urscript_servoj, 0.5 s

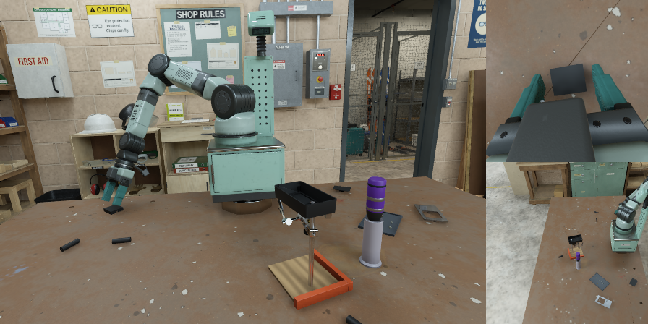R joints 133 64 33 115 14 -2 -90, -24 -500 44, 38 -33 -87, -67 -74 -1, 72. Camera 917 -73 391, -97 7 -24, 8 100 -4
servoj([2.3210, 1.1120, 0.5840, 2.0054, 0.2359, -0.0341, -1.5713])
rq_move(59)

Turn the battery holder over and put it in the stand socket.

servoj([2.3222, 1.1391, 0.5811, 1.9976, 0.2249, -0.0485, -1.5762])
